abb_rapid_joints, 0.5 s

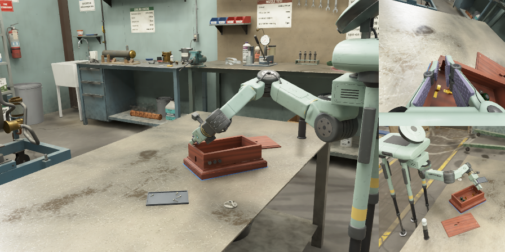R joints 29 109 -97 121 -126 106 99, 760 104 890, 72 -44 -54, -32 -89 31, 14. Torso joints 581. Base. Camera -55 1309 1359, 55 -79 -27, -82 -57 -3
MoveAbsJ [29.0,108.6,-97.1,120.7,-126.2,105.8,98.7], vmax, fine, tool0;
g_MoveTo 14.2;
Set_torso [580.6];
Set_base [0.0,0.0,0.0];

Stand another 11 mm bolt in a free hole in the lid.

MoveAbsJ [24.3,109.7,-104.8,121.5,-132.0,109.8,126.8], vmax, fine, tool0;
Set_torso [579.7];
